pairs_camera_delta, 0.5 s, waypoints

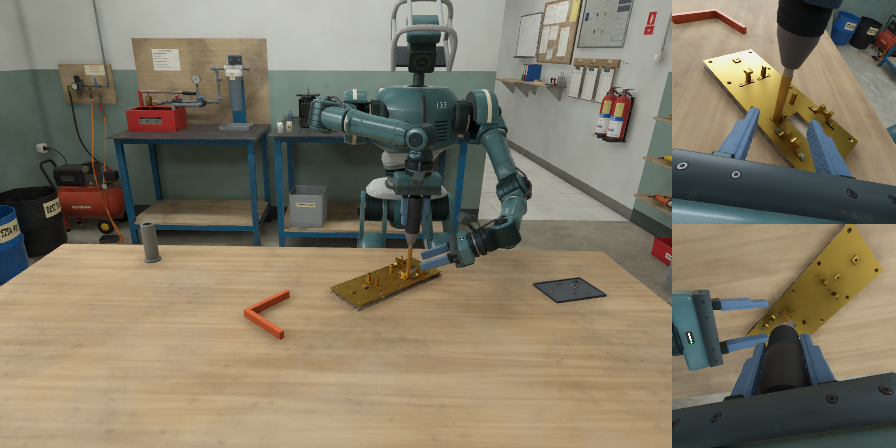R 196 -10 1124, -3 92 38, -100 0 -6, 37. L 235 95 1167, -88 34 33, 21 -36 91, 56. Base. Camera 1347, 0 -93 -37

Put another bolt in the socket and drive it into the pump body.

R: position x=+0 y=-6 z=-2 rotation rx=+0.0 ry=+0.1 rz=-0.3 grip=-10 | L: position x=+6 y=+0 z=+0 rotation rx=-0.5 ry=-0.4 rz=-1.8 grip=-3 | base forward=+0 left=+0 turn_left=+0.0
